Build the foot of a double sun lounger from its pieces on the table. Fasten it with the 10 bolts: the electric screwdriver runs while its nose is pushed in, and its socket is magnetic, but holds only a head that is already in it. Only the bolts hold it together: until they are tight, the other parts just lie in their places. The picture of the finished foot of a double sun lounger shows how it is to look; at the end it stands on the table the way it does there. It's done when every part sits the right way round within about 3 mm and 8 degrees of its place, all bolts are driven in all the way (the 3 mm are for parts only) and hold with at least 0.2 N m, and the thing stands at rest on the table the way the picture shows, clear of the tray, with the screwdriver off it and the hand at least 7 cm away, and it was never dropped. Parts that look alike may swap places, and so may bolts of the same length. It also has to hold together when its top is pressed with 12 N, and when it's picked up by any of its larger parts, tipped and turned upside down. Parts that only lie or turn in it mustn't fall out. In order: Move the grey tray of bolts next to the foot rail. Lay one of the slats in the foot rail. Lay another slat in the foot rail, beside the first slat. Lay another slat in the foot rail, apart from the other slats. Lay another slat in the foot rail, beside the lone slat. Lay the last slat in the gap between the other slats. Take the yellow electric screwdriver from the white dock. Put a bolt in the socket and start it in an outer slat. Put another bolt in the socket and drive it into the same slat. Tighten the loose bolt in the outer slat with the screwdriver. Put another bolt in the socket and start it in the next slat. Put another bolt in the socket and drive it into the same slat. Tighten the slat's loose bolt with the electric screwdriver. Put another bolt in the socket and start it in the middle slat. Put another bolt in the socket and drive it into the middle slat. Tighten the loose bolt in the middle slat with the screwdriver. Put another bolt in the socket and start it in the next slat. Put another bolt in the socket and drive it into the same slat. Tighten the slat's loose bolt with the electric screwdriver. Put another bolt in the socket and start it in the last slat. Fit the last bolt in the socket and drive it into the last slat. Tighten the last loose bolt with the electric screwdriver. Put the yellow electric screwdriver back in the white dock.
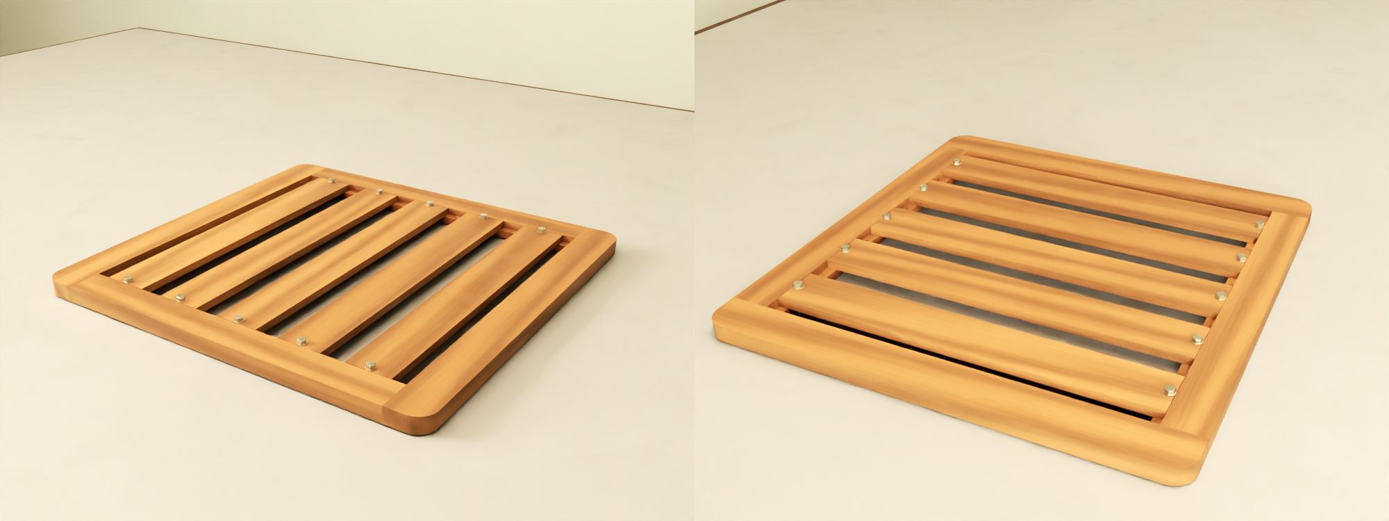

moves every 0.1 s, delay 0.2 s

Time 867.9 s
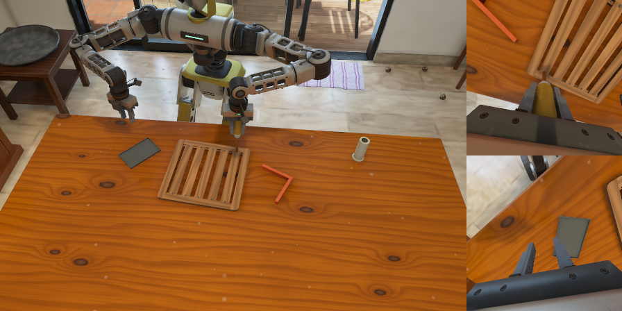C550 R392764522500600500588500452036e345716576 L503759499499600498400499497031e573692518

hold
L501503500
hold
hold
L502504500
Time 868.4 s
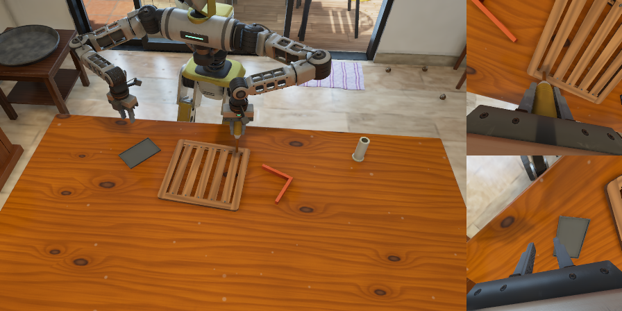C550 R392764522500600500588500452036e345716576 L503759499498600498400498497031e574693518

hold
hold
L502504501
hold
hold
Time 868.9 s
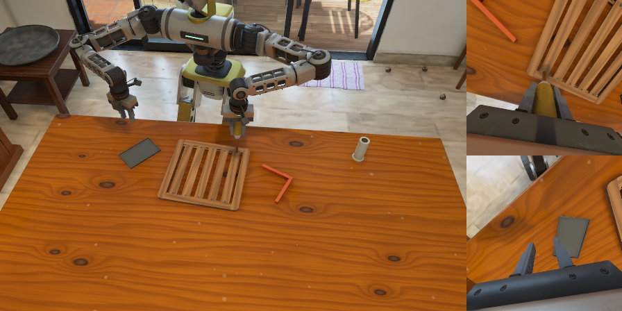C550 R392764522500600500588500452036e345716576 L503760499498600498400498497031e574693518

hold
hold
L502504500
hold
L502504500
